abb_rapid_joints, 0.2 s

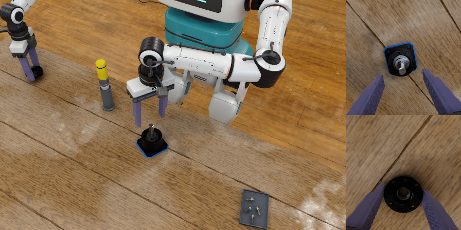R joints 79 77 -94 78 91 -75 62, 430 -553 24, 0 0 -100, -87 -49 0, 68. L joints 83 19 -78 85 84 -96 -55, 493 42 137, 1 -7 -100, 87 -50 4, 72. Torso joints 314. Base. Camera 1085 457 945, -58 -33 -74, -49 87 0
T_ROB_R: MoveAbsJ [78.8,76.8,-93.8,78.0,90.6,-75.0,61.9], vmax, fine, tool0;
T_ROB_R: g_MoveTo 68.3;
T_ROB_L: MoveAbsJ [83.2,18.5,-77.6,85.2,83.9,-95.7,-54.6], vmax, fine, tool0;
T_ROB_L: g_MoveTo 71.9;
Set_torso [314.0];
Set_base [0.0,0.0,0.0];

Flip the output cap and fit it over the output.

T_ROB_R: MoveAbsJ [80.6,77.4,-92.0,78.0,92.2,-78.7,61.2], vmax, fine, tool0;
T_ROB_R: g_MoveTo 62.3;
T_ROB_L: MoveAbsJ [80.9,24.8,-71.7,90.1,87.3,-90.3,-64.1], vmax, fine, tool0;
T_ROB_L: g_MoveTo 101.8;
Set_base [0.0,0.1,0.0];
